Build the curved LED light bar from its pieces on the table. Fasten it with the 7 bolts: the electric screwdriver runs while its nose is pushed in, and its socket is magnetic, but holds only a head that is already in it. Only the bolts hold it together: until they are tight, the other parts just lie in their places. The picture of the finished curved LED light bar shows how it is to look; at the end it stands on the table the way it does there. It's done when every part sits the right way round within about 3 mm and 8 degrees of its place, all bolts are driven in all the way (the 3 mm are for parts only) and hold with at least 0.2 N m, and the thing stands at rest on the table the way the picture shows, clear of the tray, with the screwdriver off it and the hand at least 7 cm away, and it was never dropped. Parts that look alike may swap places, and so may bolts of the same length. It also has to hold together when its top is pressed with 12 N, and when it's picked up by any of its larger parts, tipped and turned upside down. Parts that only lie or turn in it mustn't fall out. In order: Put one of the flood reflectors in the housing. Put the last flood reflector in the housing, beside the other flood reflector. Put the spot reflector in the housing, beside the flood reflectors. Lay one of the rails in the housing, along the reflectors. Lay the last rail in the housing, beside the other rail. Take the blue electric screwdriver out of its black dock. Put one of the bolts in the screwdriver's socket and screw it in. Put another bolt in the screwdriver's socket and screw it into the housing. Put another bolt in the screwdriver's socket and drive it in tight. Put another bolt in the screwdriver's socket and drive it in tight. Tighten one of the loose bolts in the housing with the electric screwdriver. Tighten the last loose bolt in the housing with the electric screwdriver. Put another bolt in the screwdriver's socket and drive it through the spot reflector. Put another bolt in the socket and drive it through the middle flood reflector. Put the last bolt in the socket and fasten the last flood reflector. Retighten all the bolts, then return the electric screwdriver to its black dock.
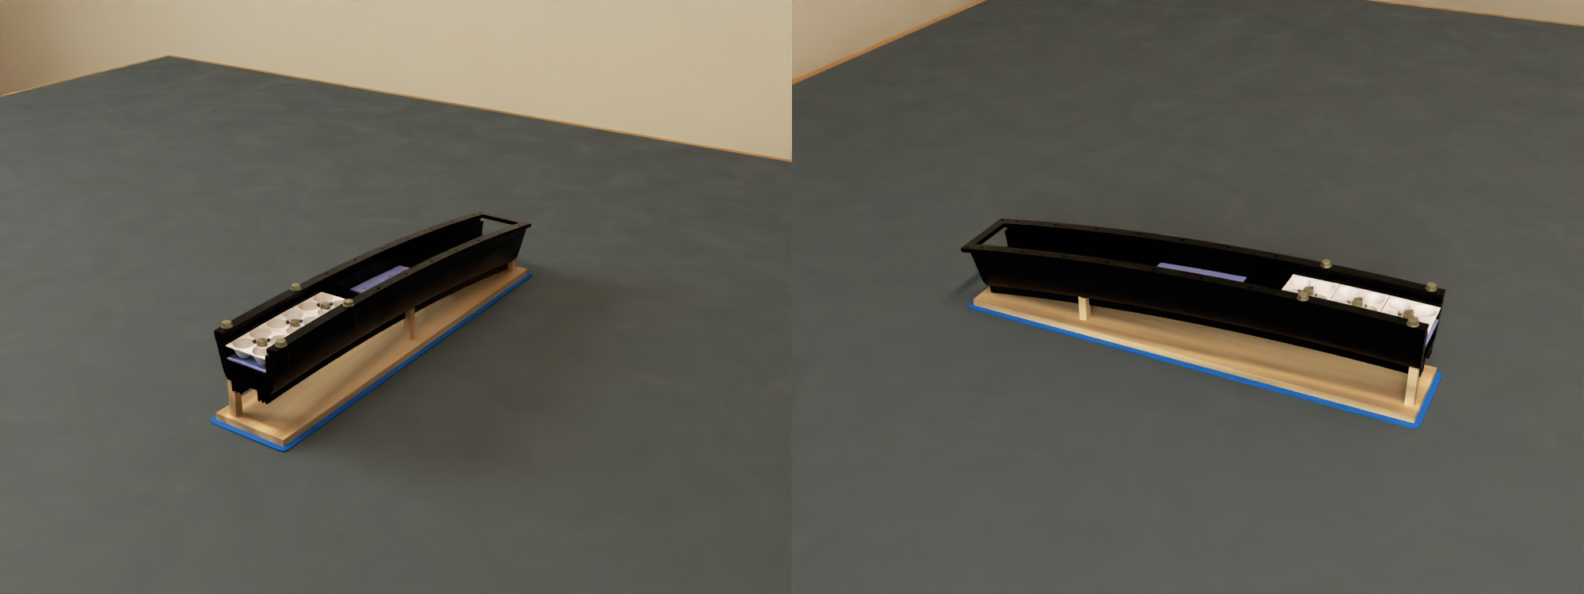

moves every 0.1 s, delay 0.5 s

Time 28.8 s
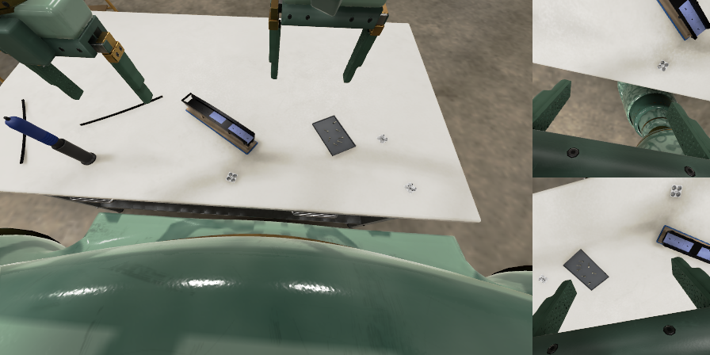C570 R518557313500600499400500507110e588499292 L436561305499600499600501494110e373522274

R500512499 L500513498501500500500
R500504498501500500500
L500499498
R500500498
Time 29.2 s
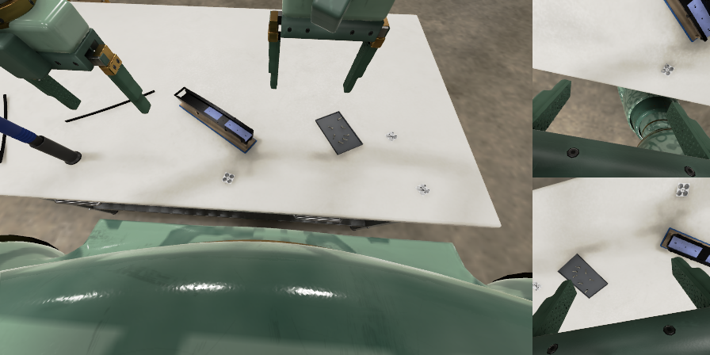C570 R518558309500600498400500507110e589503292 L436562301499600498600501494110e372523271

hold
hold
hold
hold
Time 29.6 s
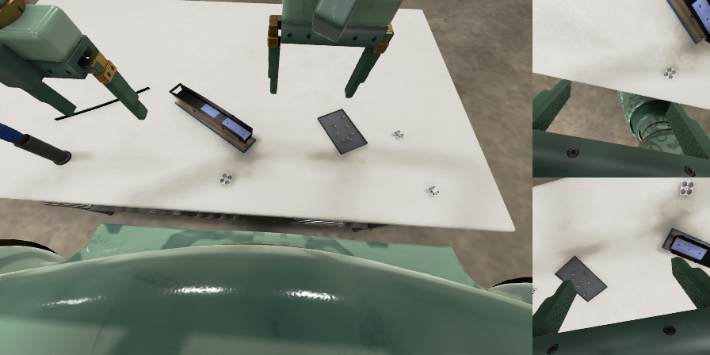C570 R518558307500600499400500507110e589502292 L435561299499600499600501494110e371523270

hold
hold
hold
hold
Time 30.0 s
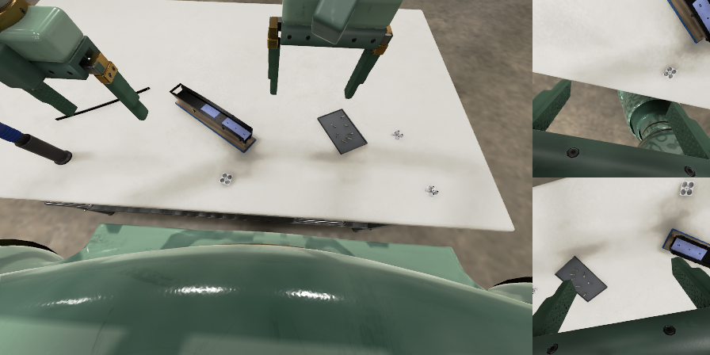C570 R518558307500600499400500507110e589502292 L436562299499600499600501494110e371523270

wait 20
L502502499500503500500
L505506499500507500491
L510513499500515500500
L515521499500523500490
L520528498500531500500
L524533497500536500491
L527536496500539500500
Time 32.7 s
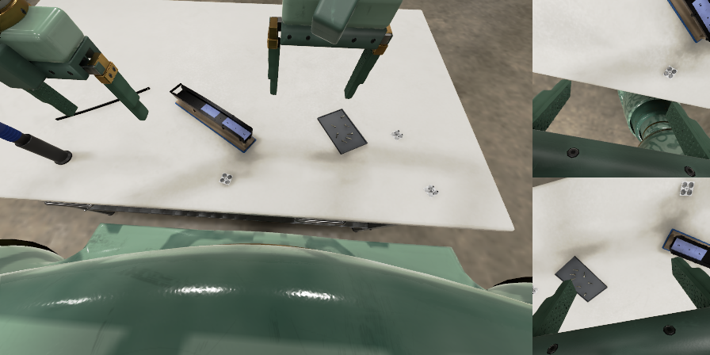C570 R518558307500600499400500507110e589502292 L436562299499600499600501491109e371523271

L528537496501541499491
L528538496501541499500
L528537495500540499491
L528537495500540500500
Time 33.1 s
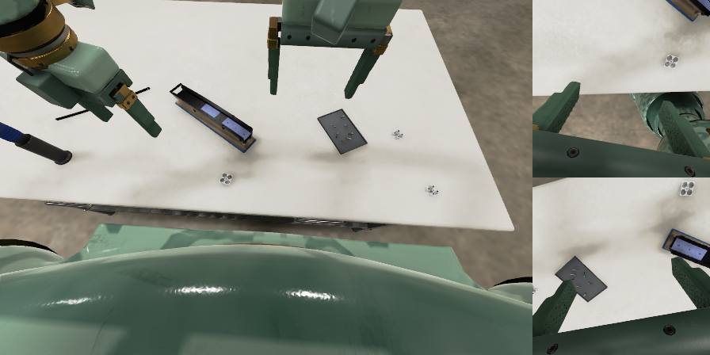C570 R518558307500600499400500507110e589502292 L445574298498600499587501450082e376529279

L528538495501540500490e526542515
L526537495501539499500
L524534496500537499500
L520527498500530500500
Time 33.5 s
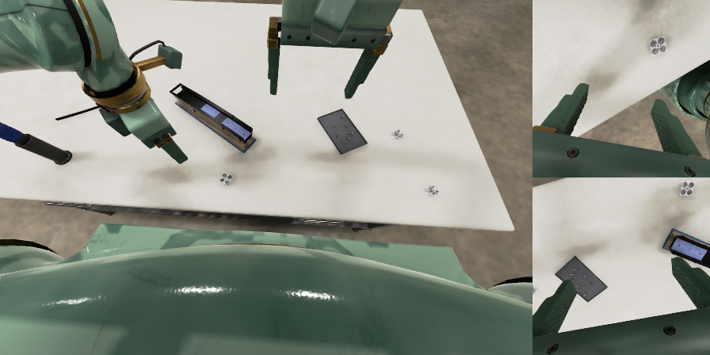C570 R518558307500600499400500507110e589502292 L455588296498600500550501413064e384541289

L515520498501523500500
L509513498501514500500
L504505499501506500503
hold
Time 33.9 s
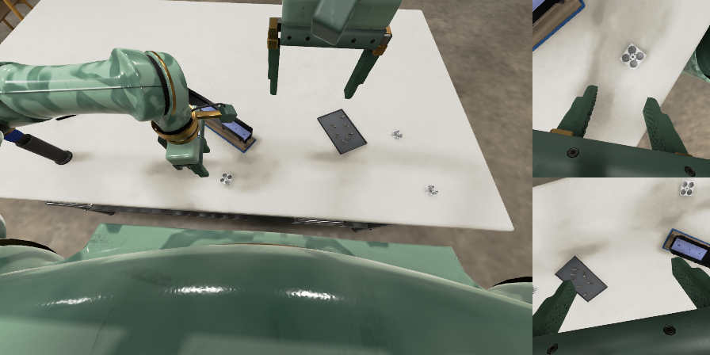C570 R518558307500600499400500507110e589502292 L467606294499600500488500401054e395558294

hold
L500500499500499499495
hold
L499500499500500500500
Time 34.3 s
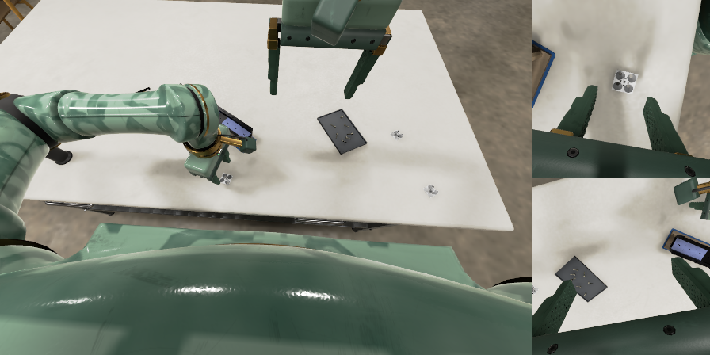C570 R518558307500600499400500507110e589502292 L472612294498600501467500406054e400564295

hold
L500499500
hold
hold
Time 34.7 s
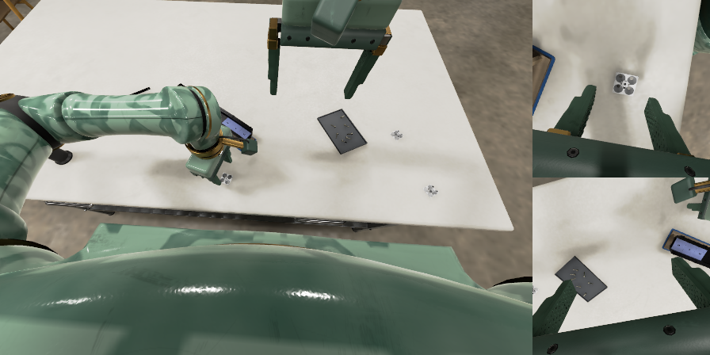C570 R518558307500600499400500507110e589502292 L472612294499600501467501406052e399564295

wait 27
L500502499
L500505498500500500490
L500510497
L500514497500499500500
L500517498e500516492
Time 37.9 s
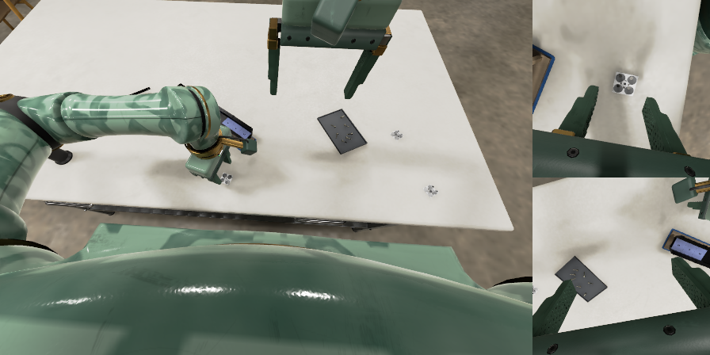C570 R518558307500600499400500507110e589502292 L472612294499600501466501406052e400564295

L501517498500499500500
L501514499
L500508499
L499504499
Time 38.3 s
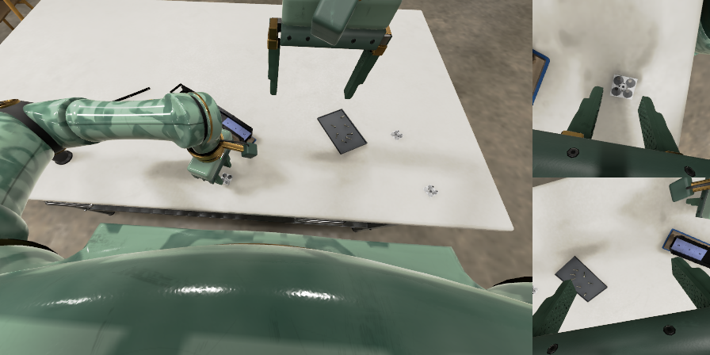C570 R518558307500600499400500507110e589502292 L472617293499600501467500406042e399567293

hold
hold
L500499500500500500489
hold
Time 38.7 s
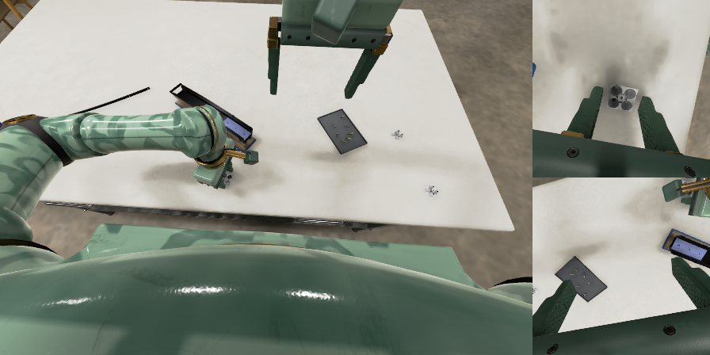C570 R518558307500600499400500507110e589502292 L472622292499600501468500405042e400572291

hold
L500500499500500500496
hold
hold
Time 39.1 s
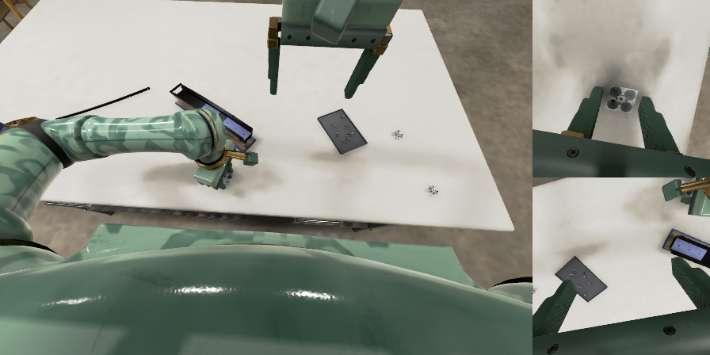C570 R518558307500600499400500507110e589502292 L472622292499600501468500405031e399572290

hold
L500499499500500500496
hold
hold
L500500500
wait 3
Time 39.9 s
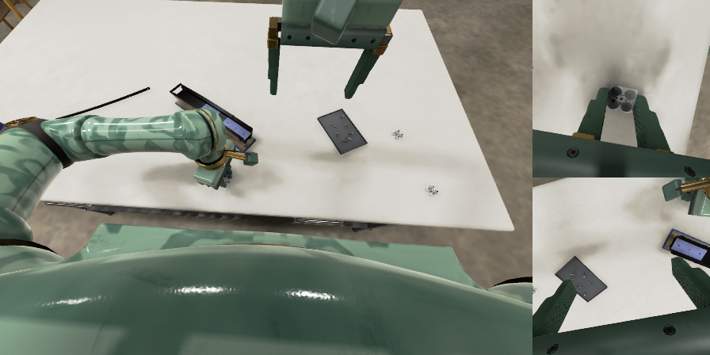C570 R518558307500600499400500507110e589502292 L472622292499600501468500405030e399572290

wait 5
L500497499
L500494499
L500488500500499500500
L500482502500497500500
L501474505500491500500
L502467508500485500500
L503463515500477500500
L504463522500469500500e504466515
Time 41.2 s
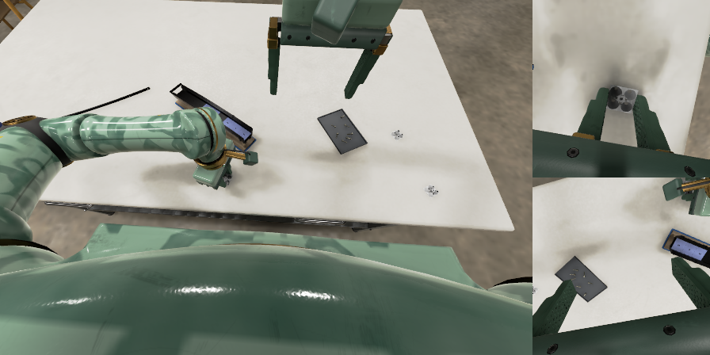C570 R518558307500600499400500507110e589502292 L472620292499600501468500405030e399570291

L506470531499464500500
L508478539500461500500
L510490545500461500500
L510502548501462500500e514496508
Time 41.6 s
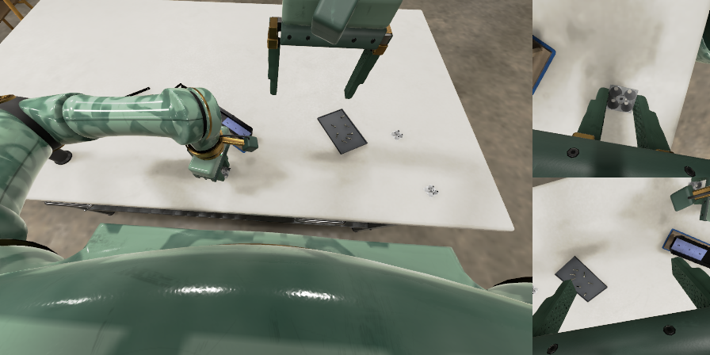C570 R518558307500600499400500507110e589502292 L472609295499600501484501401030e400559297

L509510546501464500500
L507514541501467500500
L504511527501478500500
hold
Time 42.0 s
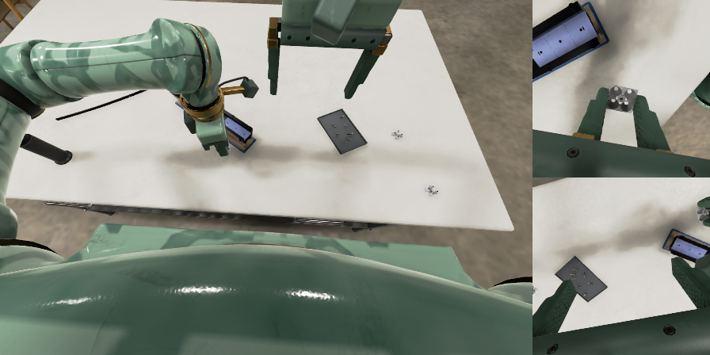C570 R518558307500600499400500507110e589502292 L475598310498600500536500407030e404548303

L500501501
hold
hold
hold
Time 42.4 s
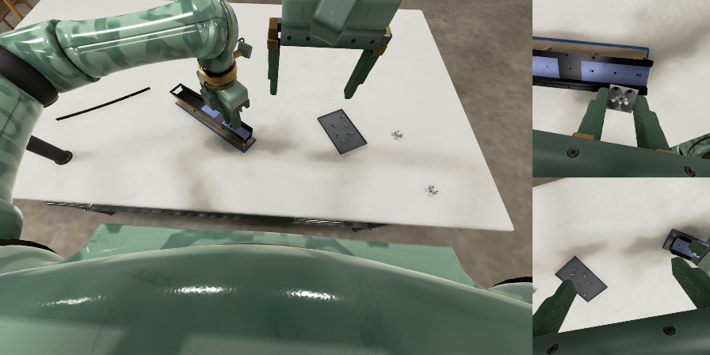C570 R518558307500600499400500507110e589502292 L479602329498600498578500438030e410549305

hold
hold
hold
hold
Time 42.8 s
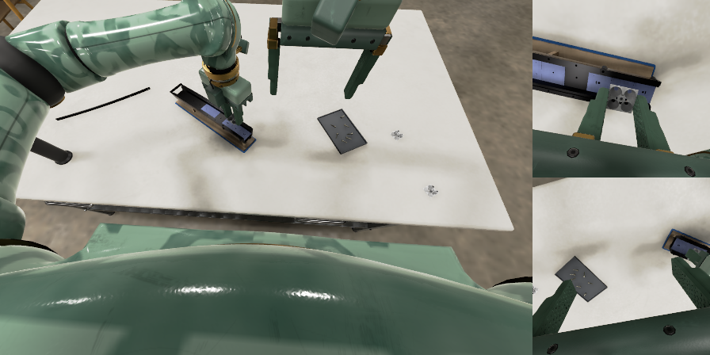C570 R518558307500600499400500507110e589502292 L479602329498600499579501438030e410549305

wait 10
L500501499
L500503498
L499506498
L499509498500499499500
L500510498
L500510498
L500509499
L500507500
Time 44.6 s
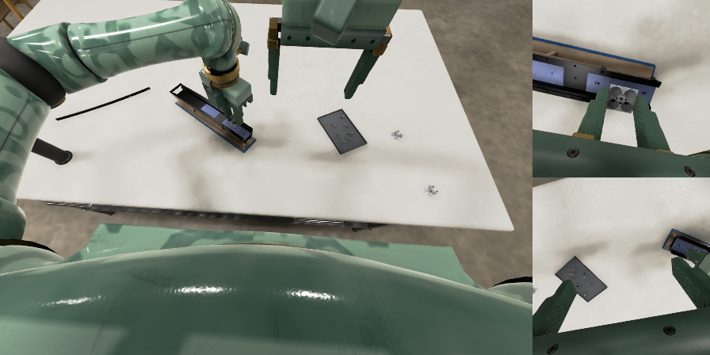C570 R518558307500600499400500507110e589502292 L479603329498600499579501438030e410550305

L500504499
L500502499
hold
L499500500500500500514
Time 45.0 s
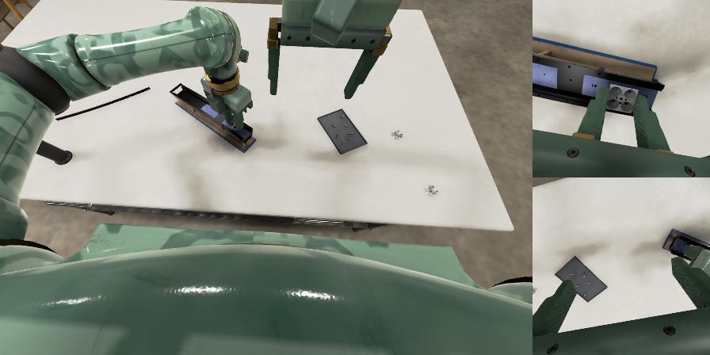C570 R518558307500600499400500507110e589502292 L478608328499600499579500439030e410553304

L500500500500500500504
L500499500
L500497499
L499494499500500500496
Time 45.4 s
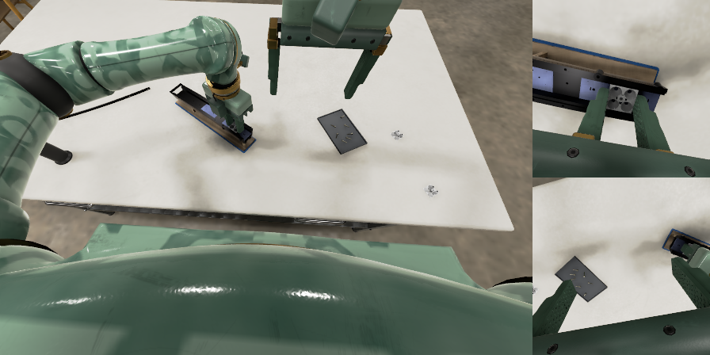C570 R518558307500600499400500507110e589502292 L478610328499600499579500439030e410554304

L499489500
L500484500500500500516
L500481500
L500481500e500491502
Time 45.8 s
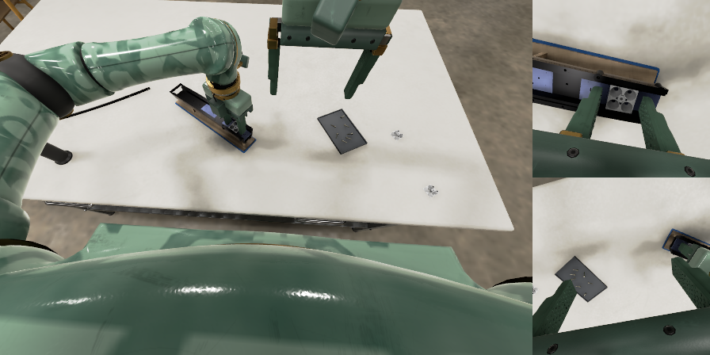C570 R518558307500600499400500507110e589502292 L478610328499600499579500439044e410554304

L500487500
L500495499
hold
hold
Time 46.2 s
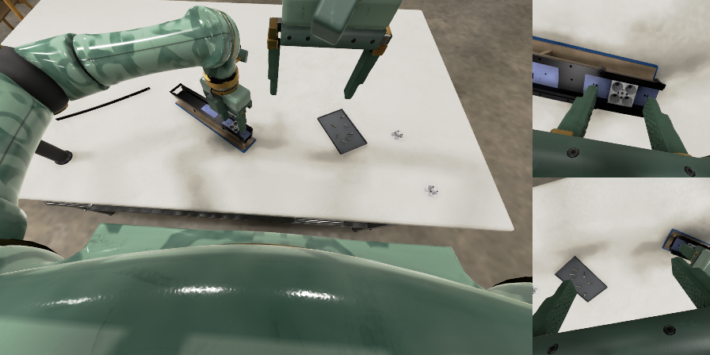C570 R518558307500600499400500507110e589502292 L478604329499600499579500439056e409550305

hold
hold
hold
hold
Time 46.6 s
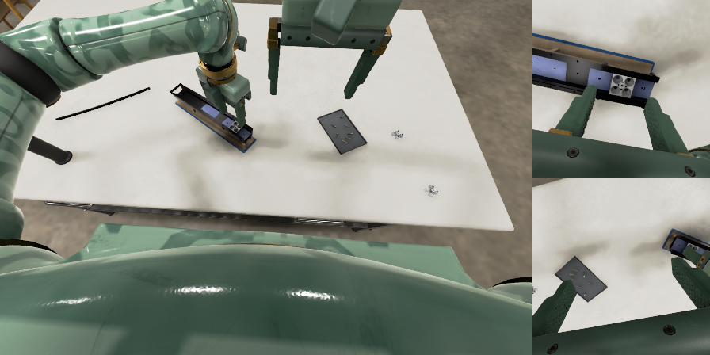C570 R518558307500600499400500507110e589502292 L478600329499600499579500439056e409548305

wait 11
L500500500
L500502500501500500487
L501504500
L501506499500500500479
L501508499
L500510499500500500487
L500510499
L501509499
L501508499
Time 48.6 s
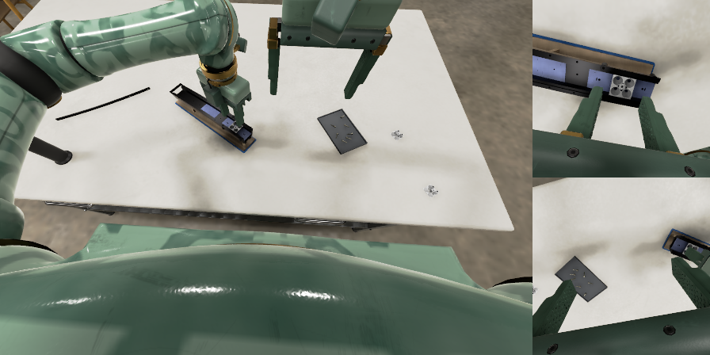C570 R518558307500600499400500507110e589502292 L478602329499600499579500439030e409549305

L500506500
L500504499
hold
hold
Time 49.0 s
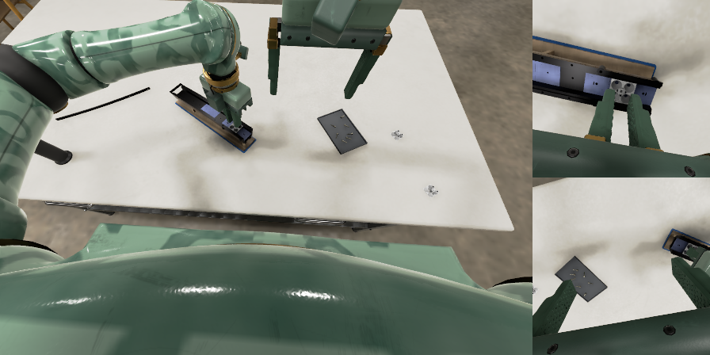C570 R518558307500600499400500507110e589502292 L479606328499600499579500439016e410552304

L500499500
hold
hold
hold
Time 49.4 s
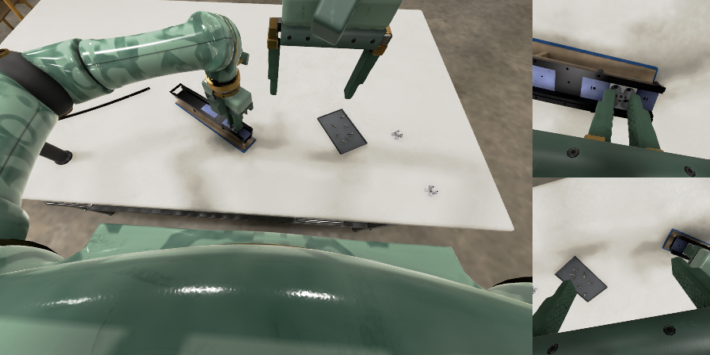C570 R518558307500600499400500507110e589502292 L479608328499600499579500439016e410554304

L499501500
hold
L500501500
hold
L500501499
L500501499
L500501499
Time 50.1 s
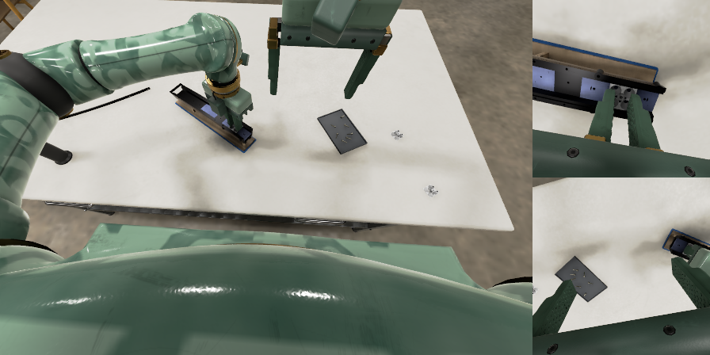C570 R518558307500600499400500507110e589502292 L478609329499600499579500439016e410554304

L500501499
L500499499
hold
L500500500
L500500500
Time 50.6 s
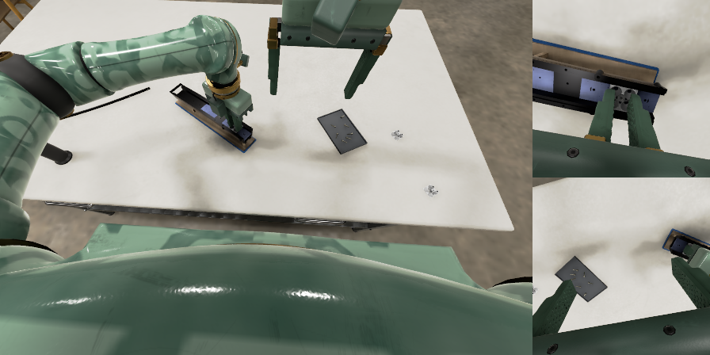C570 R518558307500600499400500507110e589502292 L479609329499600499579500439016e410554304

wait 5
L499499500
hold
L499499500
hold
L499498500
L500496500501500500519
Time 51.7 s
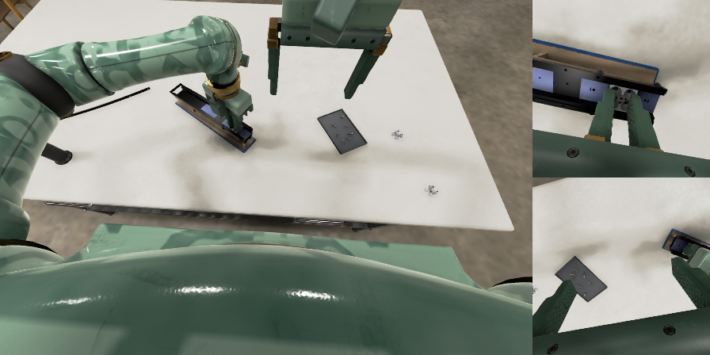C570 R518558307500600499400500507110e589502292 L478609329499600499579500439016e410554304

L500491500
L500487499500500500538
L500483499
L500480499
L499485499
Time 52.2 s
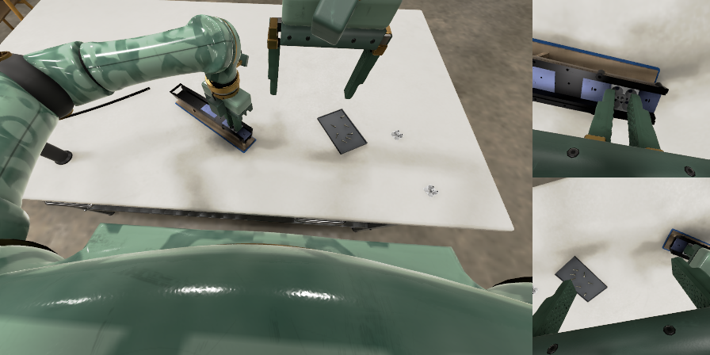C570 R518558307500600499400500507110e589502292 L478609329499600499579500439016e409554304

L500493499
hold
L500499500
hold
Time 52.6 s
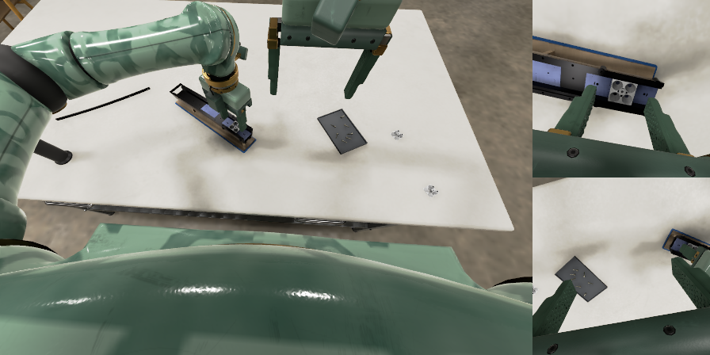C570 R518558307500600499400500507110e589502292 L478602329499600500579500439056e409549305

hold
hold
hold
hold
